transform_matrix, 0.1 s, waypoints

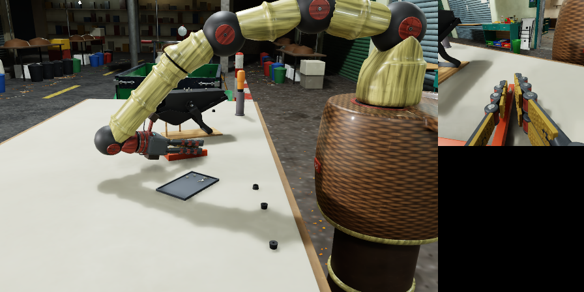R 564 -116 40, -79 -57 -23, -59 81 0, 13. Base. Camera 467 969 400, 2 -95 -31, -100 -2 1
matrix: -0.185 -0.587 -0.788 0.564 -0.134 0.810 -0.571 -0.116 0.973 0.000 -0.229 0.040; gripper: 0.013
base: 0.000 0.000 0.000

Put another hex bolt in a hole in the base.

matrix: -0.188 -0.586 -0.789 0.563 -0.137 0.811 -0.569 -0.116 0.973 0.001 -0.232 0.036; gripper: 0.014
